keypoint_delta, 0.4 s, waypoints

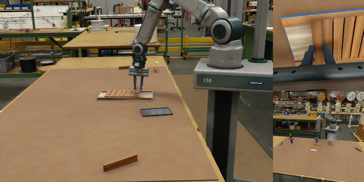R 0 494 1737, -7 100 0, -99 -7 8, 24. Base. Camera 547, -1 28 96, 100 2 0

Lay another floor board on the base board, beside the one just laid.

R500511500495501502504501501 B500500500
